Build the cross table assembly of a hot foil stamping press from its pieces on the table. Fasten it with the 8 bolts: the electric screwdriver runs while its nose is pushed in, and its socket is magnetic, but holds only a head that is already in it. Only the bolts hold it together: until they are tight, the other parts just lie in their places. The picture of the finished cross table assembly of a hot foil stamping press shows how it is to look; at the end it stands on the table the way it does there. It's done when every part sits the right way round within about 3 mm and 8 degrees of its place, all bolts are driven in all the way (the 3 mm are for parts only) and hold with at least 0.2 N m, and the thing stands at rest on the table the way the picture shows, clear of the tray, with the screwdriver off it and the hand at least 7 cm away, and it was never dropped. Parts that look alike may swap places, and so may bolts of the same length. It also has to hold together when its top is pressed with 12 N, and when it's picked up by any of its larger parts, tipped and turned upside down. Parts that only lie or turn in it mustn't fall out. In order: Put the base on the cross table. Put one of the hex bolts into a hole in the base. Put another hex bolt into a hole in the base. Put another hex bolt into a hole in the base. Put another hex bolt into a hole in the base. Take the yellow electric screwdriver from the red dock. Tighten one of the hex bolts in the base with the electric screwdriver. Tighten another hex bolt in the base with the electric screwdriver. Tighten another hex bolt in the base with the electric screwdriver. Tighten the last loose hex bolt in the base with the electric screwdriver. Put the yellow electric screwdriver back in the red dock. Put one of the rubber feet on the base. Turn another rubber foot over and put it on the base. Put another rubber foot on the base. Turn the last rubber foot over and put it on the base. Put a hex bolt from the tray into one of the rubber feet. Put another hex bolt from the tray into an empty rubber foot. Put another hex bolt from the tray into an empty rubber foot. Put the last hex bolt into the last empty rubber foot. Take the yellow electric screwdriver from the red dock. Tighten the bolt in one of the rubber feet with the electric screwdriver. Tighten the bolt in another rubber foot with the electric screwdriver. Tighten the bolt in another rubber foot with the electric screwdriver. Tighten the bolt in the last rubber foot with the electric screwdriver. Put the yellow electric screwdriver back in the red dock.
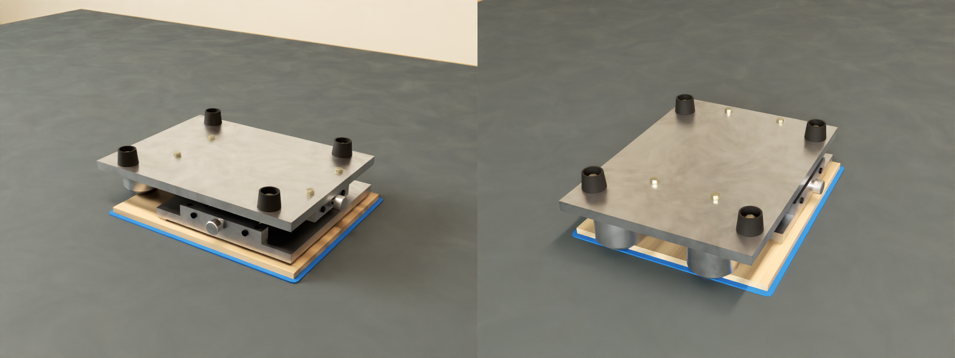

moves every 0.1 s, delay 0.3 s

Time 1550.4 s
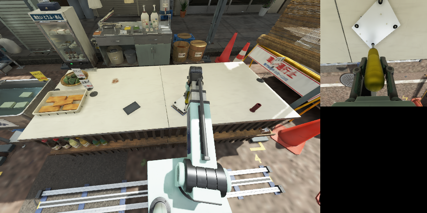C553 R557655394503600498600498509035e553602370 E495552

R500504500
hold
hold
hold
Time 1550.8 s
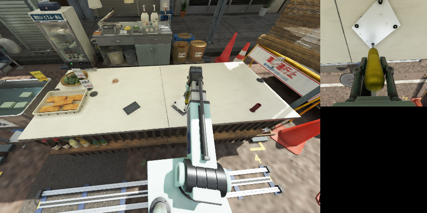C553 R557655394503600498600498509035e553602370 E495552

hold
hold
hold
hold
